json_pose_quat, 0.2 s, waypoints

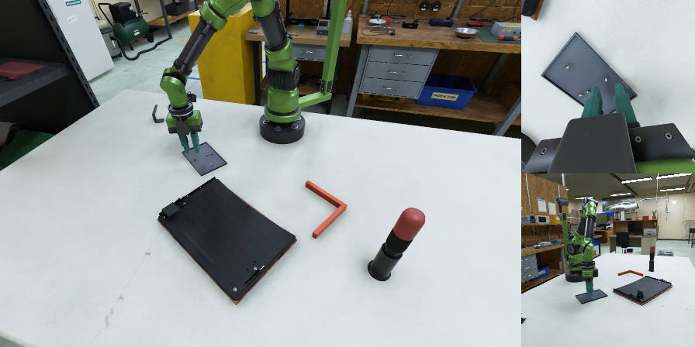R -6 -341 47, 2 0 -100, -42 -91 -1, 23. Camera 678 -441 542, -65 33 -69, 47 88 -2
{"arm": {"position": [-0.006, -0.341, 0.047], "rotation": [0.004, -0.977, 0.213, -0.008], "gripper": 0.023}}

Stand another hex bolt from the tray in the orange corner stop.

{"arm": {"position": [-0.010, -0.339, 0.031], "rotation": [0.002, -0.981, 0.192, 0.000]}}
